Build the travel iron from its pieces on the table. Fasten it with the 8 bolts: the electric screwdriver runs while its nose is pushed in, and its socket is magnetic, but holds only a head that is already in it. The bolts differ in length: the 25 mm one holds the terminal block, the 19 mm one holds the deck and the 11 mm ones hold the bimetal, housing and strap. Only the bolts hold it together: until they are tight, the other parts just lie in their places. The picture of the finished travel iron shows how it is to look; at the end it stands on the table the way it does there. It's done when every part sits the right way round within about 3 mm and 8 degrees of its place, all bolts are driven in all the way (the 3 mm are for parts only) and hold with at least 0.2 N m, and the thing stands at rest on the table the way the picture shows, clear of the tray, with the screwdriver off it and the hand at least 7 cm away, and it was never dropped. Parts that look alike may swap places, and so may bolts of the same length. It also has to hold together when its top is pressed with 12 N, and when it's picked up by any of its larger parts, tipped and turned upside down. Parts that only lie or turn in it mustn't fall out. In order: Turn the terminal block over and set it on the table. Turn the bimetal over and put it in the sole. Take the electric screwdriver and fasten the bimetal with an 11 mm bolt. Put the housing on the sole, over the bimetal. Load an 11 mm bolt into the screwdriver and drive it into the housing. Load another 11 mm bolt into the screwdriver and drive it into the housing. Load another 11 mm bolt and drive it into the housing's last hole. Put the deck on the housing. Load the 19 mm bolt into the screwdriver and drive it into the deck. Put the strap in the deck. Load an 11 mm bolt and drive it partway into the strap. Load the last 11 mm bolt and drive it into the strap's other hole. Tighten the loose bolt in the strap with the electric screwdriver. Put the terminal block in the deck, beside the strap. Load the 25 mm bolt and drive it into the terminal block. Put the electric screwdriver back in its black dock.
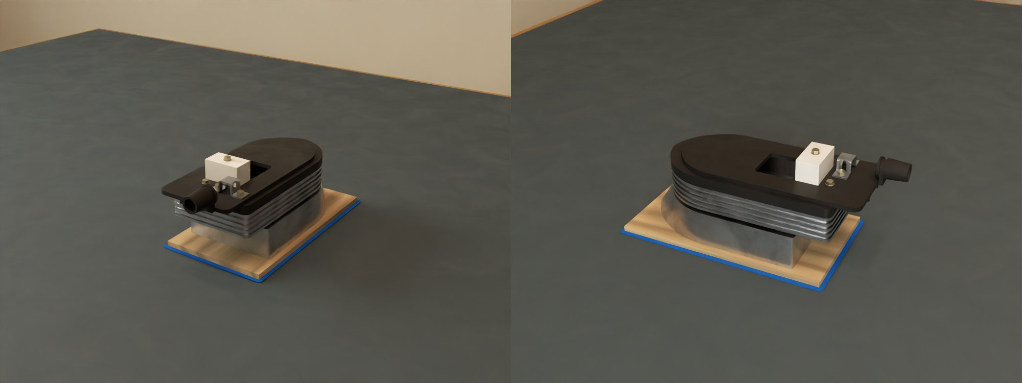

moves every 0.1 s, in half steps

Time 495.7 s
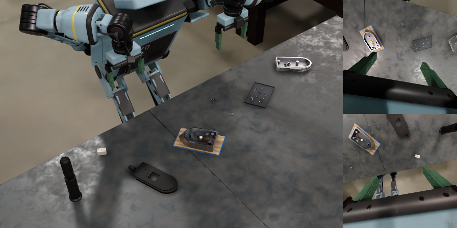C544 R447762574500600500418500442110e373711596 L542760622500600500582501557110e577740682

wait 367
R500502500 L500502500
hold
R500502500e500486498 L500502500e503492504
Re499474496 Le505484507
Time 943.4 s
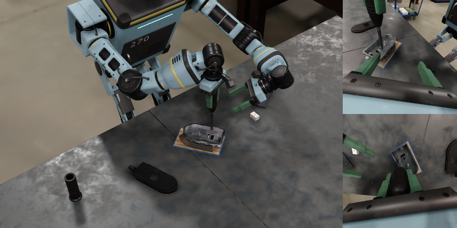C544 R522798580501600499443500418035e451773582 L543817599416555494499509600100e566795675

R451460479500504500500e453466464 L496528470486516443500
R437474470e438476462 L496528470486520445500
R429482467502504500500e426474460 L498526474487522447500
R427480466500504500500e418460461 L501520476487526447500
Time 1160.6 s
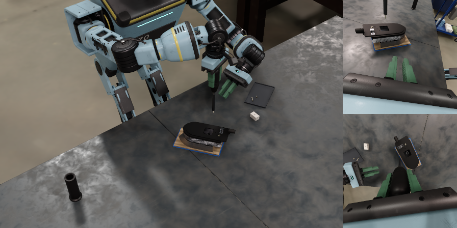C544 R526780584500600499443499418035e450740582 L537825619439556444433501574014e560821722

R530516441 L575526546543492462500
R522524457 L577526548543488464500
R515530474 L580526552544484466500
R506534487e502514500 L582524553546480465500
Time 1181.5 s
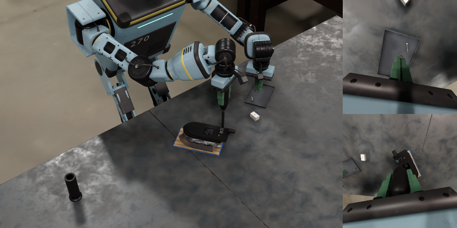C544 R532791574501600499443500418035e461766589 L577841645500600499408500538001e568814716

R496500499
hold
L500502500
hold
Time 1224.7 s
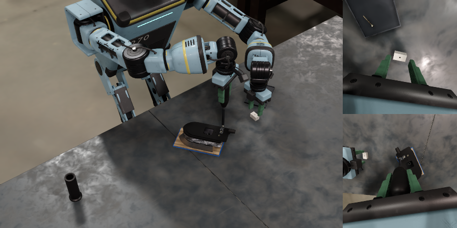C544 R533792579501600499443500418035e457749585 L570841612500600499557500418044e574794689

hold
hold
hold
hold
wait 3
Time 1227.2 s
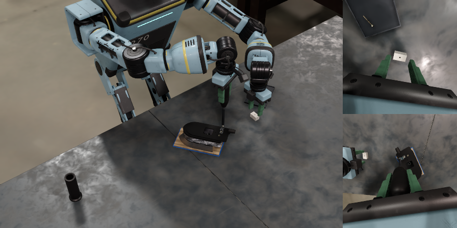C544 R533792579501600499443500418035e457749585 L570841612500600499557500418044e574794689

hold
hold
hold
hold
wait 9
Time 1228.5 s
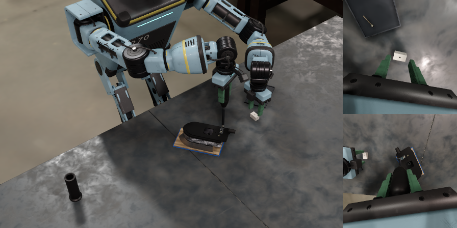C544 R533792579501600499443500418035e457749585 L570841612500600499557500418044e574794689

hold
hold
hold
hold
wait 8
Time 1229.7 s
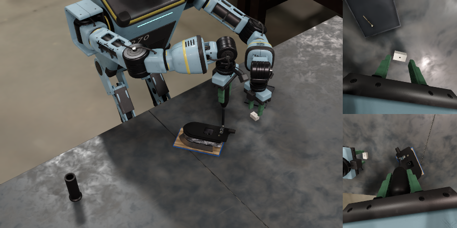C544 R533792579501600499443500418035e457749585 L570841612500600499557500418044e574794689

hold
hold
hold
hold
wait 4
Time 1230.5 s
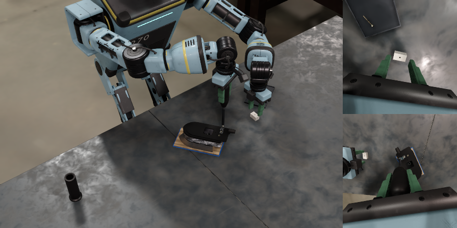C544 R533792579501600499443500418035e457749585 L570841612500600499557500418044e574794689

hold
hold
hold
hold
hold
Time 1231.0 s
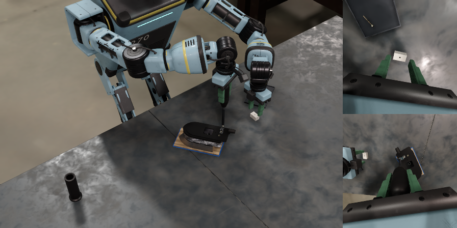C544 R533792579501600499443500418035e457749585 L570841612500600499557500418044e574794689

hold
hold
hold
hold
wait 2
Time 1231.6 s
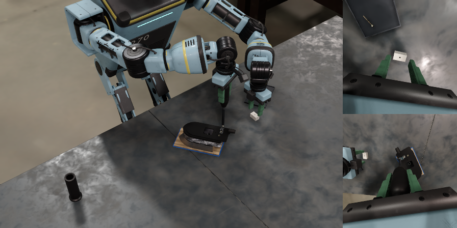C544 R533792579501600499443500418035e457749585 L570841612500600499557500418044e574794689

L500504500
R498500502 L500508500
R498502502 L500510500
R500502500 L500510500
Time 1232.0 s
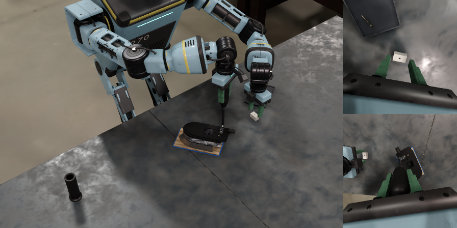C544 R533793580501600499443500418035e457750585 L570843612500600499557500418044e573795689

R500502498 L500512500
R500502500 L500512500
R500502500 L498510500
R500502500 L498510500
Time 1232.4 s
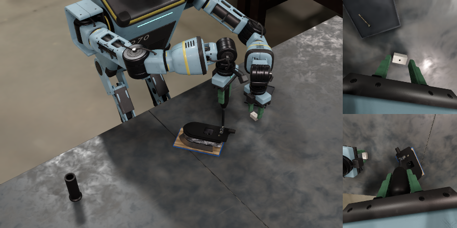C544 R533793579501600499443500418035e457750585 L570845612500600500557500418044e573796689

R498504500 L500512500
R498504502 L500512500
R500504500 L500510500
R500506500 L500508500
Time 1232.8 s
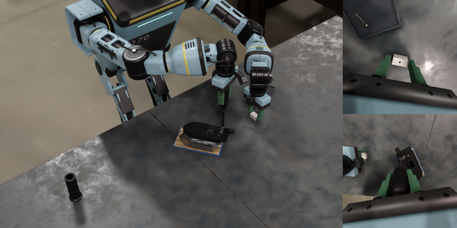C544 R533795579501600499443500418035e457751585 L570848612500600500557500418044e572797689

R500508500 L500506500500500500485
R500508500
R500506500
R500508500
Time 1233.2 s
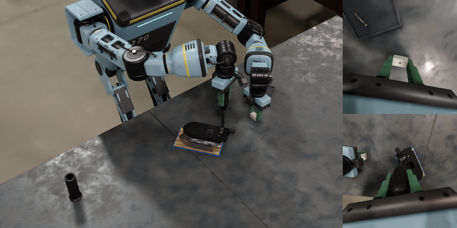C544 R533796579501600499443500418035e457752585 L570848612500600500557500418034e572797689

R500512500
R500512500 L500500500500500500493
R500512500 L500500500500500500504
hold
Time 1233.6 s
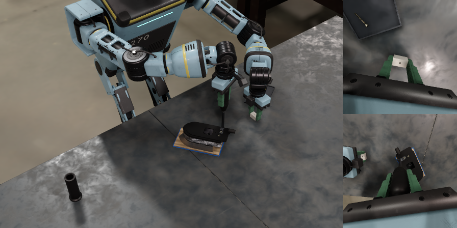C544 R533797579501600499443500418035e457753585 L570848612500600499557500418034e572797689

R500510500
hold
R500510500
hold
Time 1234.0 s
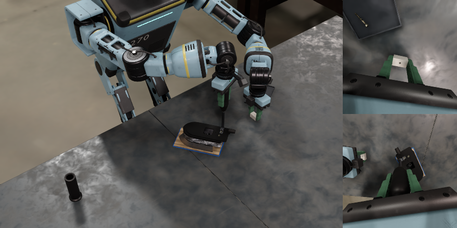C544 R533797579501600499443500418035e457753585 L570848612500600500557500418034e572797689

L502496498
R500510500 L502494498
L500490498
L500488500
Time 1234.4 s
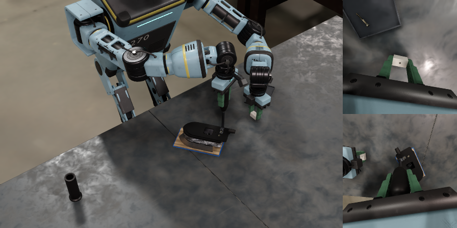C544 R533797579501600499443500418035e457753585 L570847612500600499557500418034e572796689

R500510500 L500488500
L500490500
L500490500
R500510500 L502490500
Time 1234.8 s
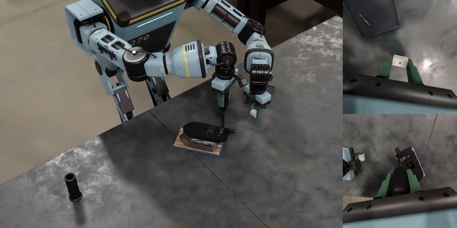C544 R533798579501600499443500418035e457753585 L570844612500600499557500418034e573796689

L502490500
L500490500
R500510500 L500488498
L500488498
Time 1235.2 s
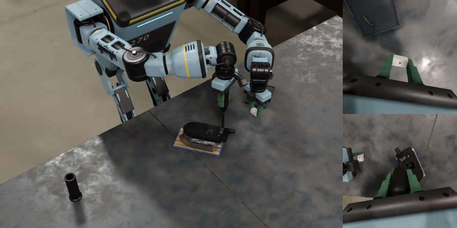C544 R533798579501600499443500418035e457753585 L570842612500600499557500418034e573795689

L500490500
R500510500 L500492500
L502492500
hold
